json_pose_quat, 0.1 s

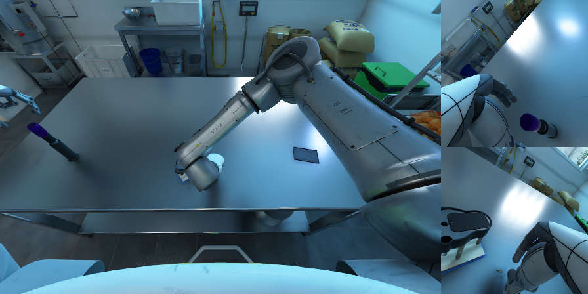R 467 40 49, 5 5 -100, 94 -33 3, 5, tips 17 36 122, 18 66 124, 7 47 80, -11 44 71. L 569 719 259, -12 7 -99, -93 34 14, 78, tips 11 -5 134, 25 -100 135, 7 -100 135, -11 -43 71. Base. Head 0 52. Camera 130 4 657, 61 0 -79, 0 -100 0
{"right": {"position": [0.467, 0.040, 0.049], "rotation": [0.004, -0.814, -0.580, -0.033], "gripper": 0.005, "thumb": [0.017, 0.036, 0.122], "index": [0.018, 0.066, 0.124], "middle": [0.007, 0.047, 0.080], "ring": [-0.011, 0.044, 0.071]}, "left": {"position": [0.569, 0.719, 0.259], "rotation": [0.030, 0.572, -0.817, -0.065], "gripper": 0.078, "thumb": [0.011, -0.005, 0.134], "index": [0.025, -0.100, 0.135], "middle": [0.007, -0.100, 0.135], "ring": [-0.011, -0.043, 0.071]}, "base": [0.000, 0.000, 0.000], "head": [0.000, 0.908]}

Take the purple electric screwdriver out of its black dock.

{"left": {"gripper": 0.067, "thumb": [0.012, -0.011, 0.134], "index": [0.025, -0.095, 0.135], "middle": [0.007, -0.095, 0.135], "ring": [-0.011, -0.044, 0.071]}}
